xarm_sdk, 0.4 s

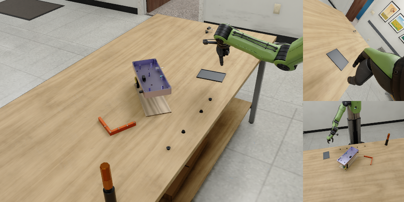R 468 -538 174, -11 -6 -99, 20 -98 4, 22, tips 15 21 124, 15 73 125, 7 43 74, -10 40 66. Base. Camera 223 878 937, 34 -74 -58, -92 -39 -4
arm.set_servo_cartesian([468.0, -538.3, 173.9, 177.9, 7.1, 11.5])
arm.set_gripper_position(192)
arm.move_thumb(14.9, 21.4, 124.1)
arm.move_index(14.8, 72.8, 125.1)
arm.move_middle(6.7, 43.2, 74.2)
arm.move_ring(-10.0, 40.4, 65.8)
base.move(0.0, 0.0, 0.0)

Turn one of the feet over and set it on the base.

arm.set_servo_cartesian([495.3, -512.1, 175.1, 180.0, 5.8, 15.9])
arm.set_gripper_position(194)
arm.move_thumb(14.9, 21.2, 124.1)
arm.move_index(14.9, 73.3, 125.1)
arm.move_middle(6.6, 43.3, 74.4)
arm.move_ring(-10.0, 40.4, 65.9)
base.move(0.0, 0.0, 0.1)
